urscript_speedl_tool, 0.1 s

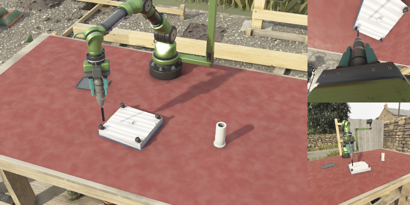R -229 897 1285, 1 99 -15, 100 0 10, 39. Camera 1116, -1 60 80, 100 2 0

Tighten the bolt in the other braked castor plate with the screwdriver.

speedl(in_tool([0.003, -0.002, 0.003, 0.00, 0.00, 0.00]), a=5)
rq_move(175)
